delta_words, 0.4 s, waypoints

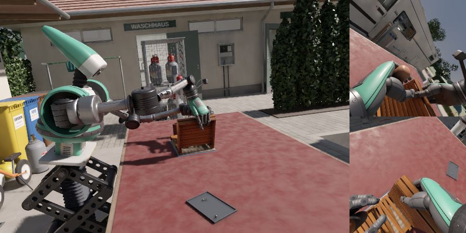R 110 316 1179, -3 90 44, 52 39 -76, 0, tips 26 46 124, 19 69 123, 4 52 127, -12 54 120, -28 103 103. L 136 282 1254, 0 1 -100, -100 -1 0, 25, tips 14 -22 125, 21 -63 126, 4 -63 125, -13 -63 121, -27 -65 109. Base. Camera 481, -2 22 97, 100 9 0

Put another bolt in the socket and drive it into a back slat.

R away 1 tipnear 1 tipright 1t496541473i501486498m501482491r500501501l500500500 L near 4 tipaway 0 close 14t501491499i500500499m500500500r500500500l500500500 B500500500
